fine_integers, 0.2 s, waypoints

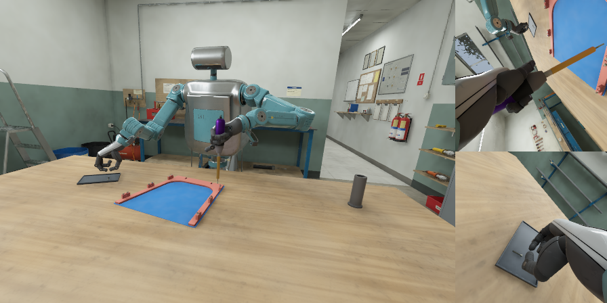R 626 -213 32, 7 5 -100, 64 -77 1, 0, tips 18 37 106, 19 58 108, 7 43 74. L 599 285 211, 93 12 -35, -13 99 1, 0, tips 65 -96 79, 21 -30 76, 5 -27 63. Base. Camera 1187 598 353, -89 -40 -24, -42 91 4
62581,-21252,3150,-29310,-10675,-1303,0,1754,3697,10629,1864,5757,10800,651,4309,7442,59917,28515,21079,-1140,19234,941,0,6481,-9603,7910,2103,-2963,7577,525,-2685,6289,0,0,0

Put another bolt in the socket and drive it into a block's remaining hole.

62581,-21260,3150,-29302,-10676,-1309,0,1717,3649,10594,1808,5759,10745,649,4316,7460,64572,29350,21079,-2316,19157,1758,46,6459,-9545,8011,2154,-2996,6705,554,-3226,5741,0,0,0
